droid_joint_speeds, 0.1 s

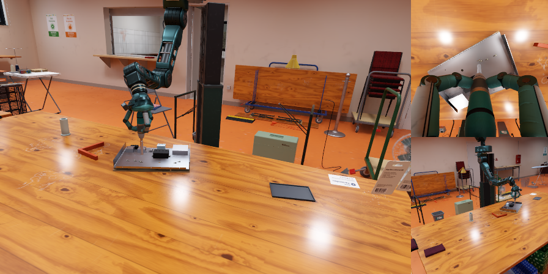R joints -63 26 83 30 -81 132, 254 461 151, 2 1 -100, 41 -91 0, 24, tips 0 -21 136, 18 11 136, -16 9 136. Torso joints 747. Base. Camera 199 1485 494, -19 -92 -34, -98 19 5

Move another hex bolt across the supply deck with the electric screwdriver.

[0.01, 0.04, -0.29, 0.03, 0.21, -0.13, 0.94, 0.000, 0.000, 0.000, 0.000, 0.000, 0.000, 0.000, 0.000, 0.000, 0.000, 0.000, 0.000, 0.00]
